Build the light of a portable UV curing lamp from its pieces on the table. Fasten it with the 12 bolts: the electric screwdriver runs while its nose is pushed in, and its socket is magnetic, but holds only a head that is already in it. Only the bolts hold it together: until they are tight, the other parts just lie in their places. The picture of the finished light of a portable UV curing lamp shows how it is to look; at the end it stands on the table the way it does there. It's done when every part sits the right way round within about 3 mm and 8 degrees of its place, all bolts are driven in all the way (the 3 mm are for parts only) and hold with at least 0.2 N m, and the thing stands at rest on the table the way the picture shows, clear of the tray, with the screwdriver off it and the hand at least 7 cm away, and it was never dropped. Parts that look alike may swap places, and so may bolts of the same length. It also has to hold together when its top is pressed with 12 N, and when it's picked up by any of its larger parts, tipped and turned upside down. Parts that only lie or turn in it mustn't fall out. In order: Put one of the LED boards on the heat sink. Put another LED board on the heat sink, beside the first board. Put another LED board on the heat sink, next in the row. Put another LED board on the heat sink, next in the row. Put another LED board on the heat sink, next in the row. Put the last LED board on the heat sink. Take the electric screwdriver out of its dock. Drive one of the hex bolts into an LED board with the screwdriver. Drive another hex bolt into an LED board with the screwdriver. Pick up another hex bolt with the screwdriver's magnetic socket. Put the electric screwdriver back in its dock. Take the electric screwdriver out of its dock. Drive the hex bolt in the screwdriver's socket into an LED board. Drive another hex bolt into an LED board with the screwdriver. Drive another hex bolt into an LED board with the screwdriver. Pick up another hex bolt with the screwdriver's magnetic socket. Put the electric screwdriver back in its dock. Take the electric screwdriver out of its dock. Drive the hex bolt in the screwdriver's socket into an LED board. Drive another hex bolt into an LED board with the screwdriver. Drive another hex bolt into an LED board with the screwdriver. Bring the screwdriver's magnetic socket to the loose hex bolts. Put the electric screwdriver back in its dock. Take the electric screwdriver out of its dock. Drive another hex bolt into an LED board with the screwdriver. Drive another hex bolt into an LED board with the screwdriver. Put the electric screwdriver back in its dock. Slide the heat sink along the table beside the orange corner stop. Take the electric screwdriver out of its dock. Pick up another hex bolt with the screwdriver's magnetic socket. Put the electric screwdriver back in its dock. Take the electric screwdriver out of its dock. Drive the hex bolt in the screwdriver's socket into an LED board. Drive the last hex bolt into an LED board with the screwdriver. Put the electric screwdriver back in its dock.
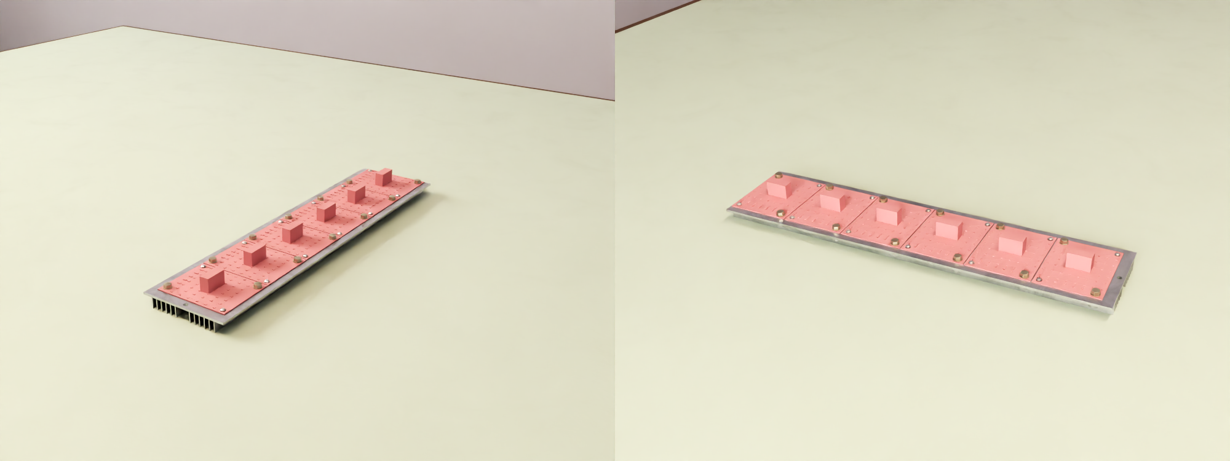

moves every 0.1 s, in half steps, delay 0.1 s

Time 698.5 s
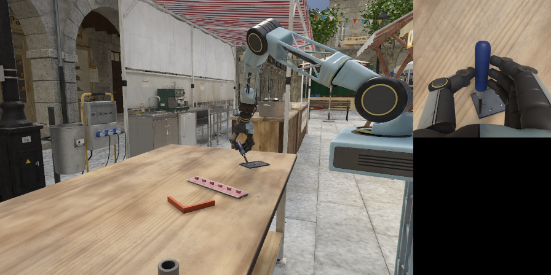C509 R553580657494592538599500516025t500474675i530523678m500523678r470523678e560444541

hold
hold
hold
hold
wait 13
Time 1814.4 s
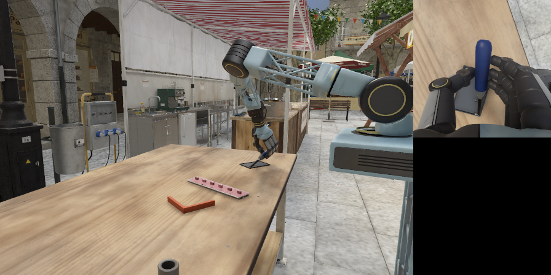C509 R587585639529592526567500426025t500475675i530523678m500523677r470523677e534468524

hold
hold
hold
R497500498
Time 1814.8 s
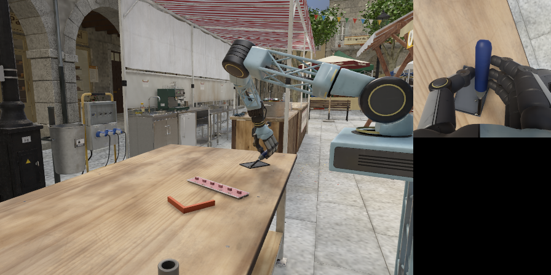C509 R587585639529592526567500426025t500475675i530523678m500523677r470523677e534468524

R498498499
R503494502
R507490507
R515484514
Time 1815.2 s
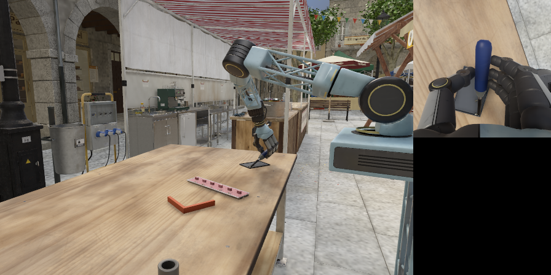C509 R587584639529592526567500426025t500475675i530523678m500523677r470523677e534467524

R520480518
R517484514
R509490508
R502494504
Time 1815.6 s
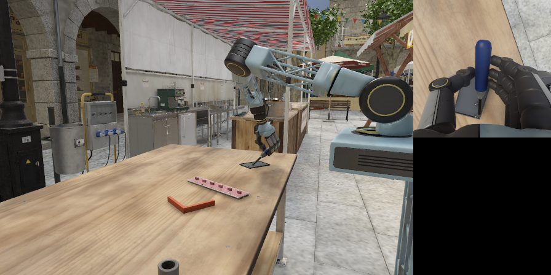C509 R591581643529592526568500426025t500475675i530523678m500523677r470523677e536466527

hold
hold
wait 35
Ri500485494
hold
